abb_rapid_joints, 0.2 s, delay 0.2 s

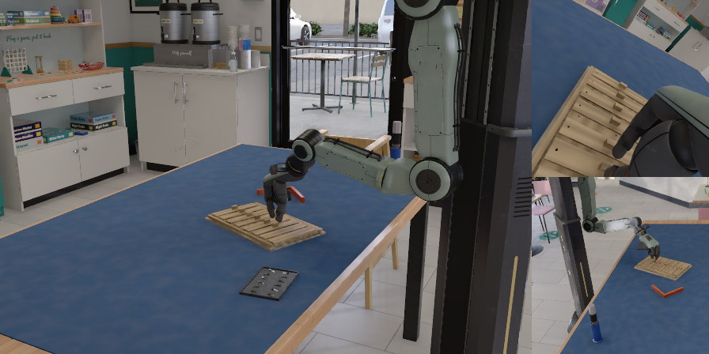R joints 50 -13 114 -16 -65 28, 325 -341 59, 3 -3 -100, 26 -97 3, 4, tips 20 40 149, 21 72 151, 8 52 87, -13 48 79. Torso joints 705. Base. Camera 741 1207 637, -23 -93 -28, -97 24 -1
MoveAbsJ [49.6,-12.5,113.7,-16.2,-65.4,27.8], vmax, fine, tool0;
g_MoveTo 3.6;
Set_thumb [19.5,39.5,149.0];
Set_index [21.2,72.3,150.8];
Set_middle [8.3,52.1,87.1];
Set_ring [-13.3,48.5,78.6];
Set_torso [705.5];
Set_base [0.0,0.0,0.0];

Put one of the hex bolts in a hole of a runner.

MoveAbsJ [49.6,-12.5,113.9,-16.2,-65.7,27.7], vmax, fine, tool0;
g_MoveTo 4.2;
Set_thumb [19.7,39.4,149.0];
Set_index [21.2,72.4,149.8];
Set_middle [8.3,52.5,89.4];
Set_ring [-13.3,48.6,79.2];
Set_base [-0.3,0.0,0.0];
